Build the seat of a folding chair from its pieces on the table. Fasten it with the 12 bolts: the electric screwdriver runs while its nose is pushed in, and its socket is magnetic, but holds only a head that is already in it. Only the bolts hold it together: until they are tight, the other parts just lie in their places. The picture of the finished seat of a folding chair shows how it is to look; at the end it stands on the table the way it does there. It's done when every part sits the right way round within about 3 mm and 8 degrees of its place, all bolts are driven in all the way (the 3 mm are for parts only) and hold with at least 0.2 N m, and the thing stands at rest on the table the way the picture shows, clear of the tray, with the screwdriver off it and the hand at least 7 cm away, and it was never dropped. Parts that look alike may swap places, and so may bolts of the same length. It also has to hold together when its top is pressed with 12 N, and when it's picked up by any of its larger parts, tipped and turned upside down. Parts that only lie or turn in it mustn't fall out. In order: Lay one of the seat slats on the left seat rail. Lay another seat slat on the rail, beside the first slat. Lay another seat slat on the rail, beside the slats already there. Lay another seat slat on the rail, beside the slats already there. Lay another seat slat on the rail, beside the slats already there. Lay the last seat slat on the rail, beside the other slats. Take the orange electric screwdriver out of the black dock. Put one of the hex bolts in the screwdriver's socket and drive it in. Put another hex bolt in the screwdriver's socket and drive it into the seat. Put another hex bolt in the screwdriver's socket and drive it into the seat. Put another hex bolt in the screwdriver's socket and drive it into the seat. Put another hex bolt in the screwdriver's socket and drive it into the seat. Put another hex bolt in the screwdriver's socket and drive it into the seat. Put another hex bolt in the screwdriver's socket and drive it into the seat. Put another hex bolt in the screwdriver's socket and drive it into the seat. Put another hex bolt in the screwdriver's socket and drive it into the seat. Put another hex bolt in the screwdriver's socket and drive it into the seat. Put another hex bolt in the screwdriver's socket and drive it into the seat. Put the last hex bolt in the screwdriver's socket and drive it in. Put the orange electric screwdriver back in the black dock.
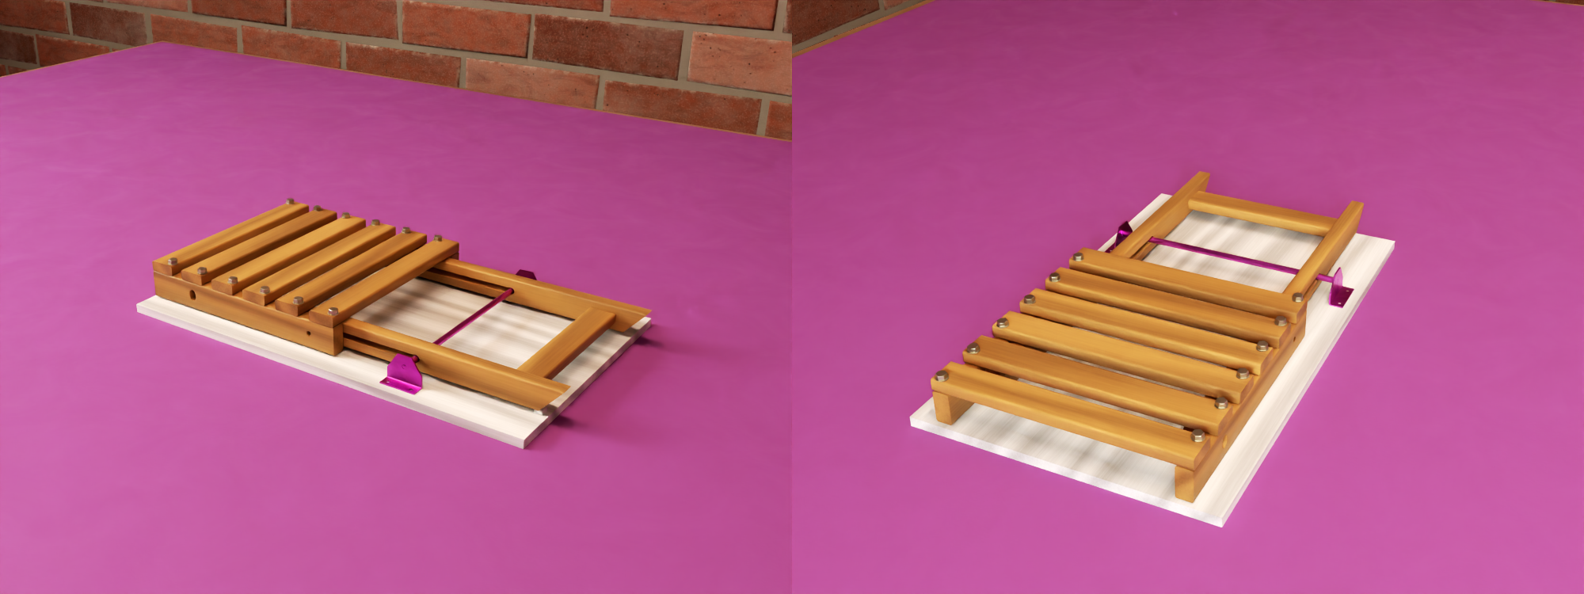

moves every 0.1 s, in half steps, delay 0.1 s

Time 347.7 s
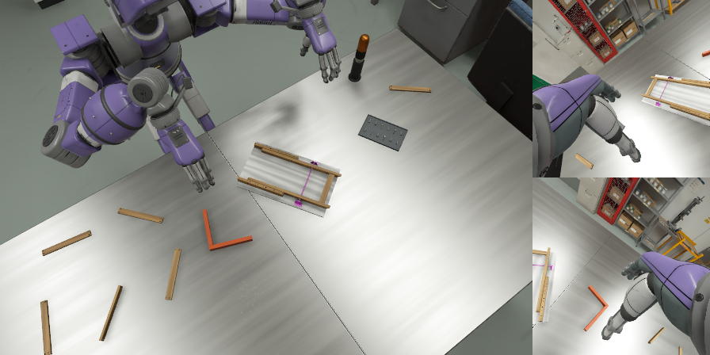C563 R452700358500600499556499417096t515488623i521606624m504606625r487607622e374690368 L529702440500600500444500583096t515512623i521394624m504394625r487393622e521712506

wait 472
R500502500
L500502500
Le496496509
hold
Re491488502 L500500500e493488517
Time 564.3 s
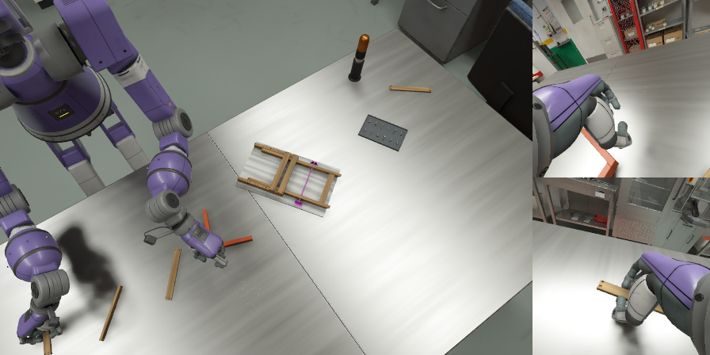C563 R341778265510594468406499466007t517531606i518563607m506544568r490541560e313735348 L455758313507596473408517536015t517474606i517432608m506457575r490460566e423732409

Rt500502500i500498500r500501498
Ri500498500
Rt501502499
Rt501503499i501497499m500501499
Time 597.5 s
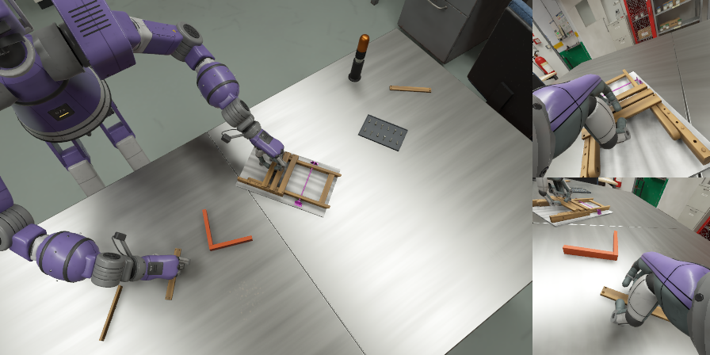C563 R424773319502594533600501492015t517526606i517568608m506544574r490540566e329721327 L498770393512595470411524539006t518468606i518439607m506455563r489456556e428714477

R500502500
hold
Le485516493
hold
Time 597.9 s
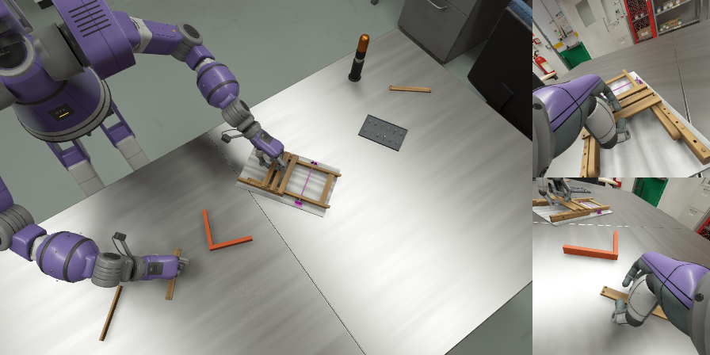C563 R424773319502594533600501492015t517526606i517568608m506544574r490540566e329721327 L498770393512595469411523538006t518468606i518439607m506455563r489456556e427715477

hold
hold
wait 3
L500498500500498500500
L500496500
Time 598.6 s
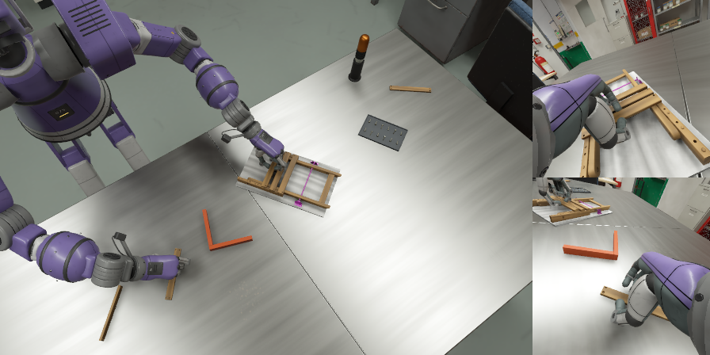C563 R424773319502594533600501492015t517526606i517568608m506544574r490540566e329721327 L498770393512595470411523538006t518468606i518439607m506455563r489456556e426716476

hold
hold
L500502500
L500504500
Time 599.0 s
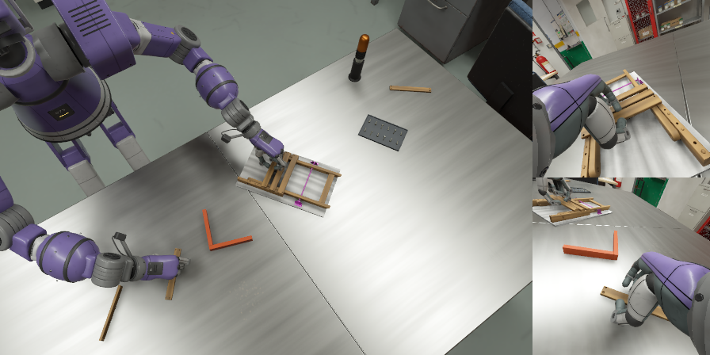C563 R424773319502594533600501492015t517526606i517568608m506544574r490540566e329721327 L498770393512595470410523538006t517468606i518439607m506455563r489456556e426716476

L498506500
L500506500
L500506500
hold
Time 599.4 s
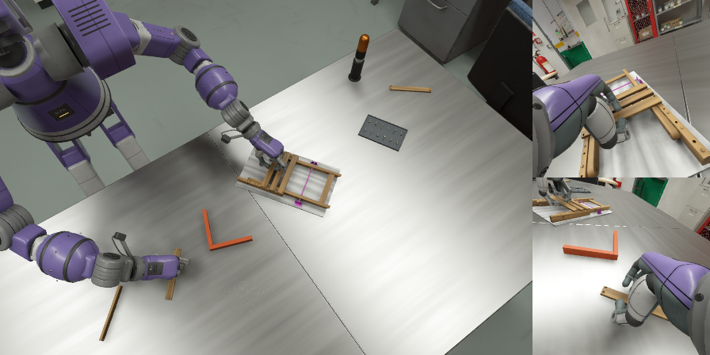C563 R424773319502594533600501492015t517526606i517568608m506544574r490540566e329721327 L498771393512594470410524538006t517468606i518439607m506455563r489456556e426716476

hold
hold
Le485516491
hold
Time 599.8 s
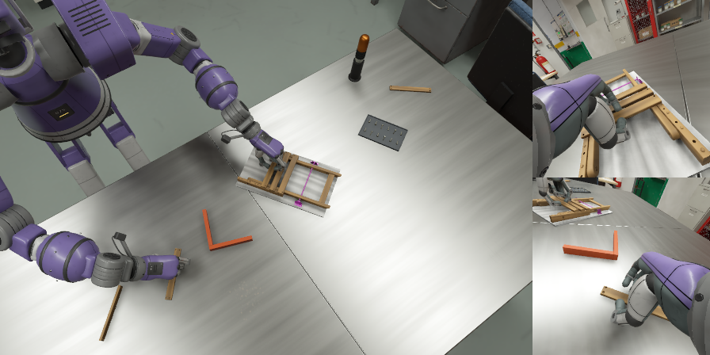C563 R424773319502594533600501492015t517526606i517568608m506544574r490540566e329721327 L498771393512594470410524538006t518468606i518439607m506455563r489456556e425717475

hold
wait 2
L500500500
L500496500500498500500
L502496500
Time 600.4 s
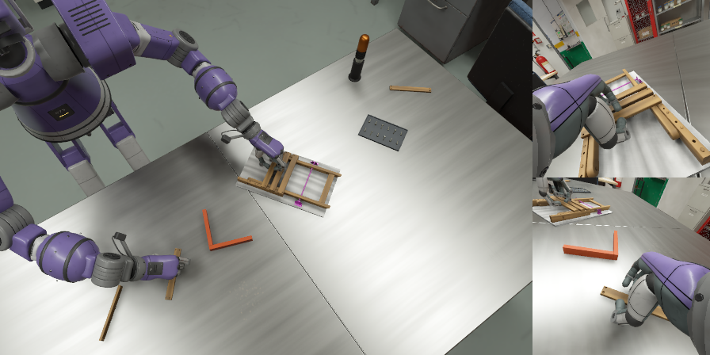C563 R424773319502594533600501492015t517526606i517568608m506544574r490540566e329721327 L497771393512595470410523538006t517467606i518439607m506455563r489456556e424718475

L502498500500498498500
hold
L500504498
L500506498
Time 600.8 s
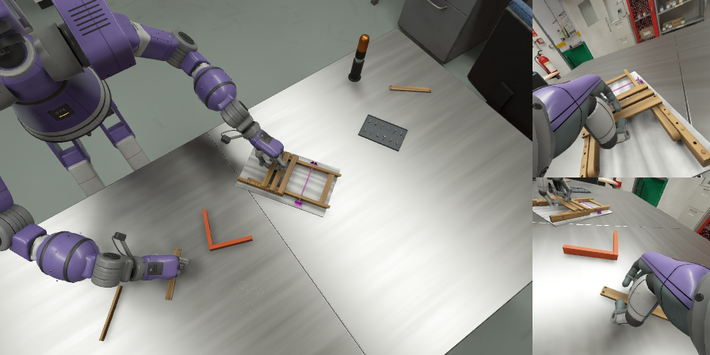C563 R424773319502594533600501492015t517526606i517568608m506544574r490540566e329721327 L498770393513594470410524537006t517468606i518439607m506455563r489456556e423719474

L500508500
R500500500 L500508502
hold
hold
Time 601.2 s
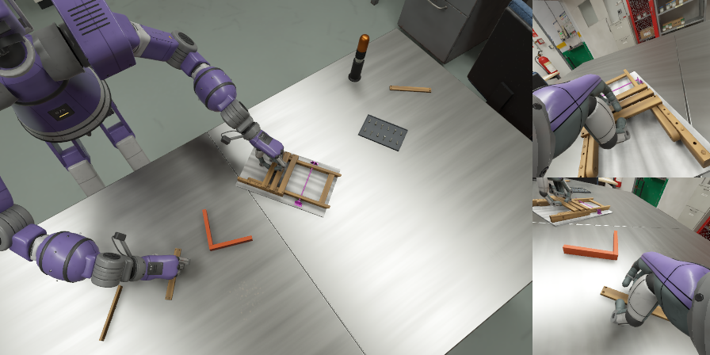C563 R424773319502594533600501492015t517526606i517568608m506544574r490540566e329721327 L498771393513594470410525537006t517467606i518439607m506455563r489456556e423719474

hold
hold
Le486514489
Lt500498500i500503499
Lt500499500i500501500
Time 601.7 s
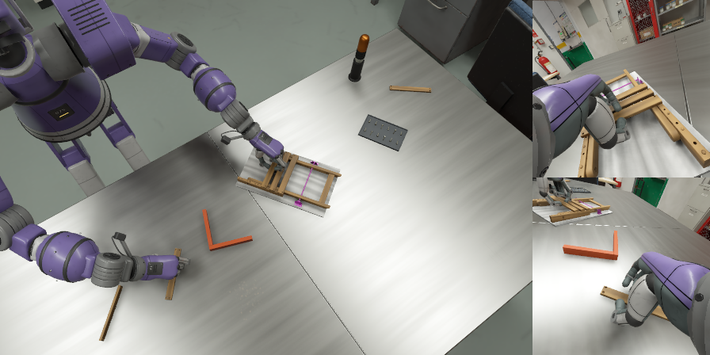C563 R424773319502594533600501492015t517526606i517568608m506544574r490540566e329721327 L498771393513594470410525537006t517468606i518439607m506455563r489456556e421721473

Lt500501500i500499500
Lt500502500i500498500
Lt500503500i500498500
Lt500502500
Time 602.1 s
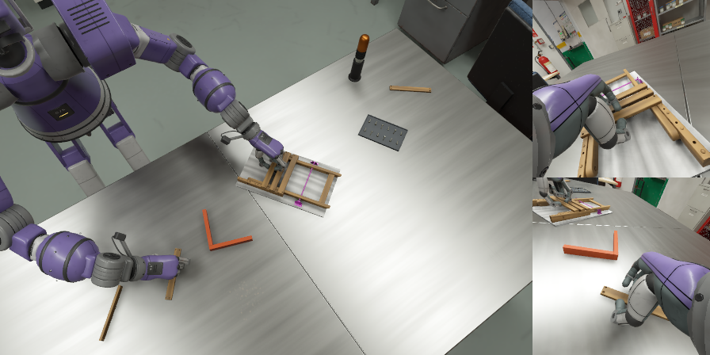C563 R424773319502594533600501492015t517526606i517568608m506544574r490540566e329721327 L498771393513594470410524537009t517470606i518438606m506455563r489456556e421721473

L500502500m500500501
L500500500i499498501
L500498500
L500494500i499498502
L500488500
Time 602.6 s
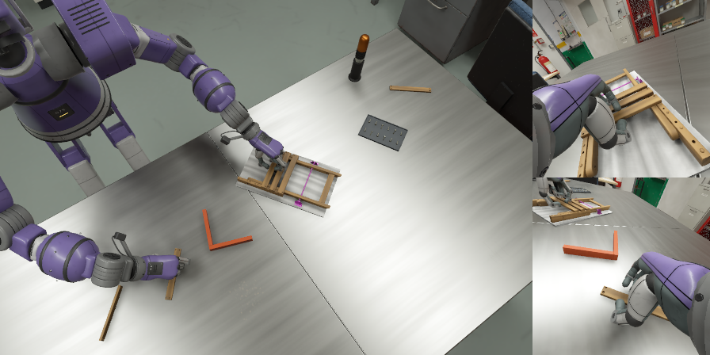C563 R424773319502594533600501492015t517526606i517568608m506544574r490540566e329721327 L498771393513594470410524537010t517471606i518437607m506455564r489456556e421721473

L500484498i500498501
L503480496t500504500i500496499m500501504r500502504
L507478495m500502507r500501505
L509478496m500501507r500501505
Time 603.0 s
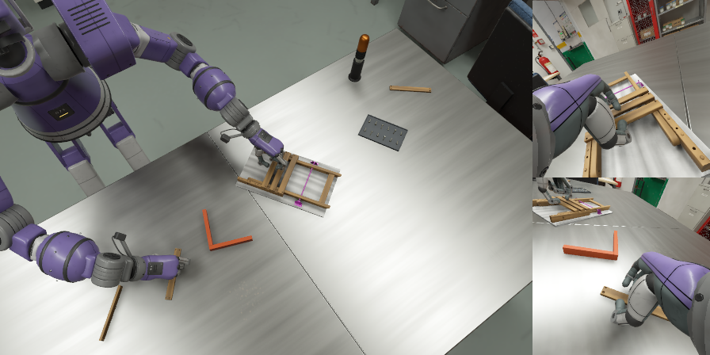C563 R424773319502594533600501492015t517526606i517568608m506544574r490540566e329721327 L498766392513594470410524537015t517474606i518432607m506456569r489458560e422720474

L509484498m500500505r501501505
L506490499m500500503r501501504
L502496500m500500502r500501504
Lr500501502
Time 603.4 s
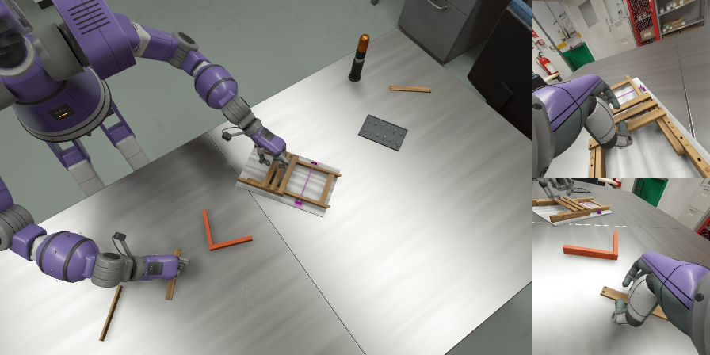C563 R424773319502594533600501492015t517526606i517568608m506544574r490540566e329721327 L499764392513594470410524537015t517475606i517432607m506456573r490459565e424719474

Lm500500501
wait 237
R500502498
R501506494
R501508492
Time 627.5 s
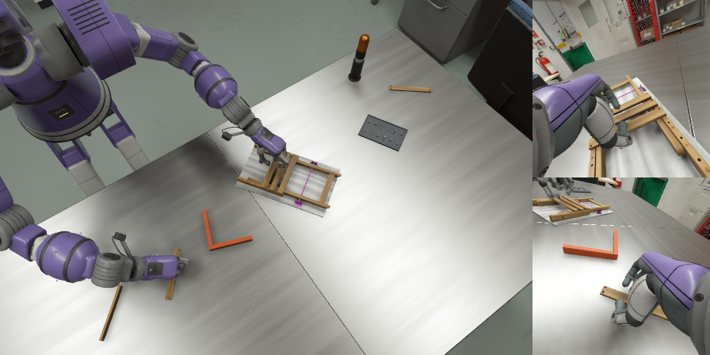C563 R424774318502594533600501492015t517526606i517568608m506544574r490540566e329721327 L499764392513594470410524537015t517475606i517432607m506456574r490460566e424719474

R501508492
R503508494
R501510496
R500512498
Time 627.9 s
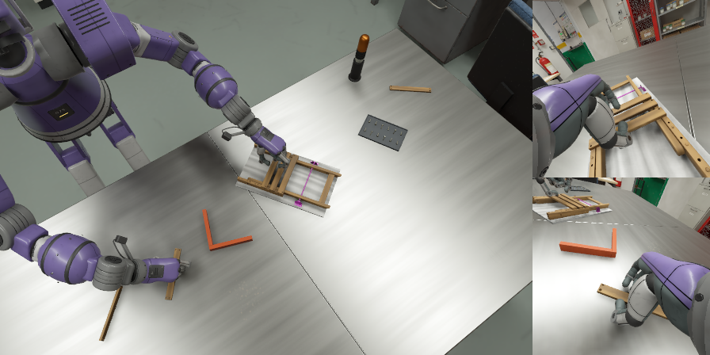C563 R424775317502594533600501492015t517526606i517568608m506544574r490540566e331720327 L499764392513594470410524537015t517475606i517432607m506456574r490460566e424719474

R500512498
R502514500
R502514500
R500512500
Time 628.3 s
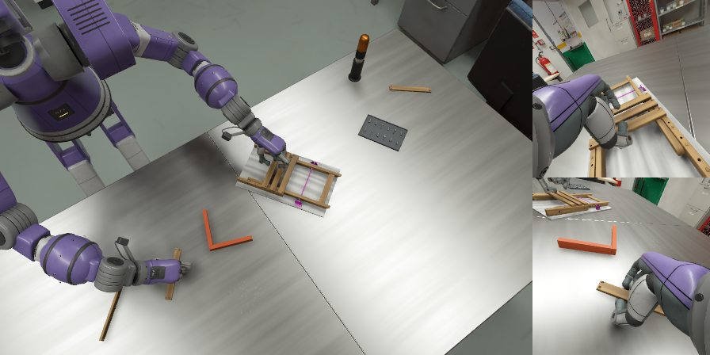C563 R425778317502594533600500492015t517526606i517568607m506544574r490540566e332721328 L499764392513594470410524537015t517475606i517432607m506456574r490460566e424719474

R500500500
Rt500499501
hold
hold
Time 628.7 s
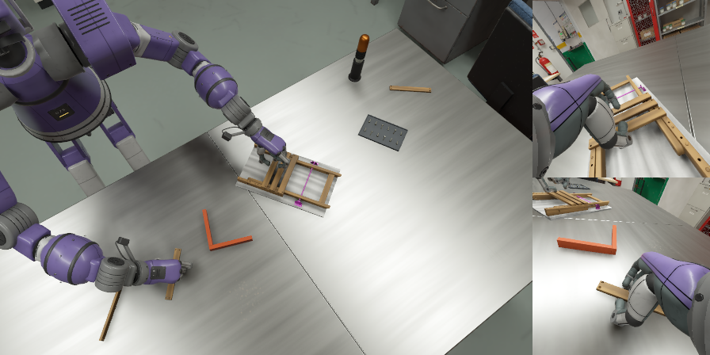C563 R425778317502594533600501492015t517526606i517568608m506544574r490540566e332721328 L499764392513594470410524537015t517475606i517432607m506456574r490460566e424719474

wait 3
Rt500502500i500499500
Rt500503499i500498499m500500499r500500499
Rt500504499i500497499m500500497r500500497
Ri500497499
Rm500500497r500500497
Rt500502500i500498500m500500497r500500497
Rm500500497
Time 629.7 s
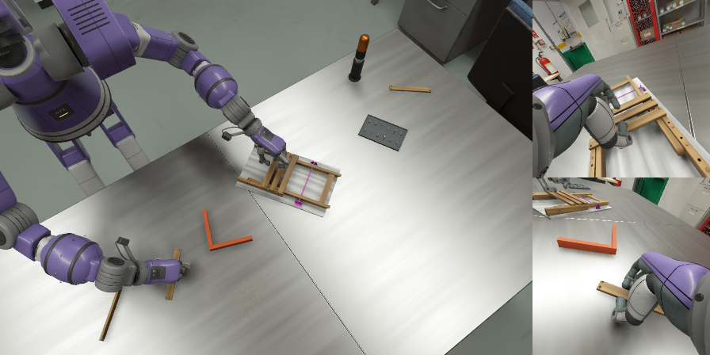C563 R425778317502594533600501492009t517530605i518565607m506544570r490540562e332721328 L499764392513594470410524537015t517475606i517432607m506456574r490460566e424719474

Rt500502500i500498500m500500497r500501498
Ri500498500m500500497r500501498
Rt500502500i500498500m500501498
Ri501498500r500501499
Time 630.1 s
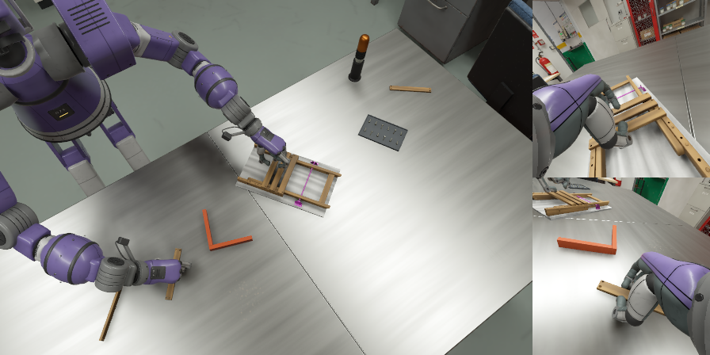C563 R425778317502594533600501492007t517532606i518562607m506544566r490541559e332721328 L499764392513594470410524537015t517475606i517432607m506456574r490460566e424719474

Rt501502499i501497499
Rt501503499
Ri500497499
hold
hold
hold
hold
hold
hold
hold
hold
hold
hold
hold
Rt500503499
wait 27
R500500500i501496499
R498490502t500506497i501493497m500500499 L498492498500500502500
R498476502t500508496i501492496m500500498r500501499 L495484495499500504500
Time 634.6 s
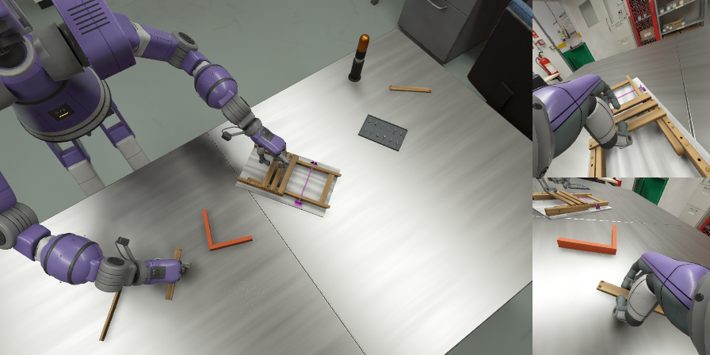C563 R425777317502594533600501492006t517532606i518562607m506545566r490542558e331721327 L499764392513594470410524537015t517475606i517432607m506456574r490460566e424719474

R500456502502502500500r500501498 L488474488496498509500
R502442502t501509496i502492496m500500498 L478470477493496517500t500501500i500499500
R502432500508506500500 L466464463489496526500
R499430496514512501500r500500499 L454460453487494536500
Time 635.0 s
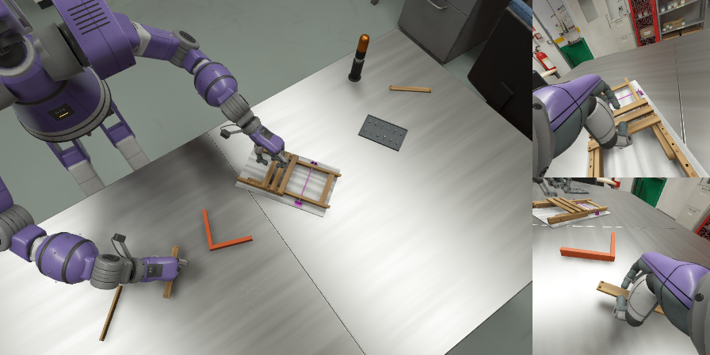C563 R425768318503594534600501491006t517532606i518562607m506545563r490543557e329719325 L496759389505594467408517534016t517475606i517431607m506456574r490460566e426718474

R496440491526522501500 L447460447484494542500
R496452489536530501500 L443464448484494544500i499499500
R492460488546536503500 L437464443483494546500
R488466488550540503500 L436464439483492546500t500501500
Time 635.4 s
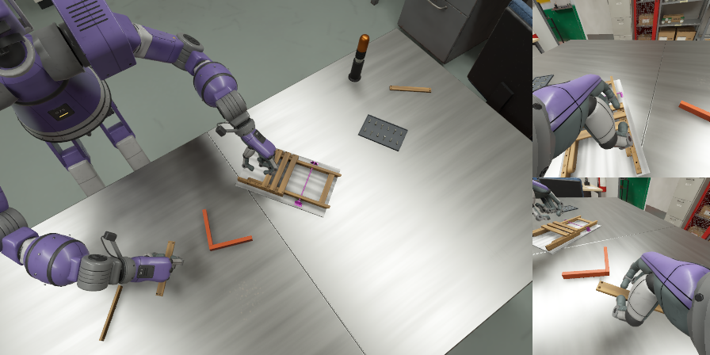C563 R424756317510585551596505474006t517532606i519562608m506545563r490543556e326719324 L483751378480588456405493529017t517475606i517430607m506456574r490460566e430719469

R486468487553542502500 L440464440483492546500t499501500
R486468487553544502500 L444468442481494545500
R488468490551544501500 L444474442481494545500
R487468491553544502500 L438480439481492547500
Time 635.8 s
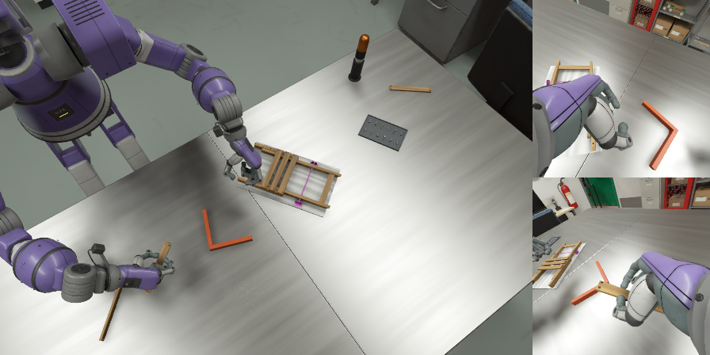C563 R422748315528562573584520450006t517533606i519562608m506545563r490543556e321722326 L470743365457571445410466527018t517476606i517430607m506456574r490460566e431723460

R489468492553544502500 L431486436483492548500
R489468494553544502500 L429492436481494545500
R489470496553544502500t501508497 L429494434481494547500
R489470496553544502500 L431496434480492549500
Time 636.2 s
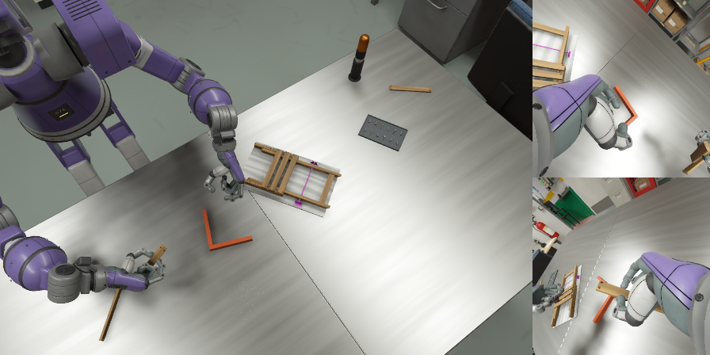C563 R421740314552534578566542438006t517533606i519562608m506545563r490543556e315726331 L455740352440546435424441528018t517476606i517430607m506456574r490460566e427730450

R489472496553544502500e468518527 L433498434480492549500
R490472498553544502500 L432500438481492547500
R492472500553544502500 L430502440483492548500
R494468501553542502500 L428502440483492548500
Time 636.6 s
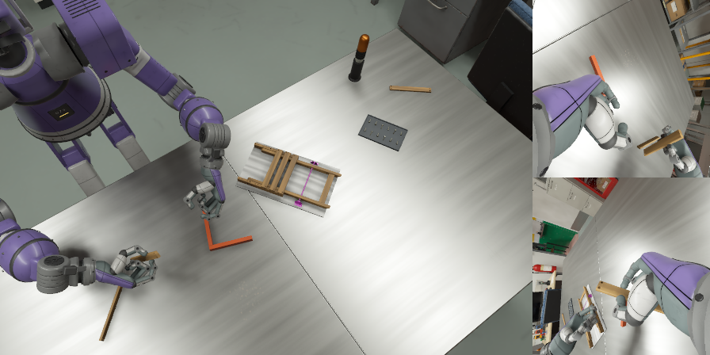C563 R419733312578505563543569441006t517533606i519562608m506545563r490543556e309730337 L439738337433510426450421534018t517476606i517430607m506456574r490460566e417736441

R492470500549538501500 L430500438484492542500e448518462
R492474500542534502500 L435496435485494536500e468510474
R494482501530526502500 L444492442489496524500e497502485
R496486501520518502500 L450490450493496517500e503500486
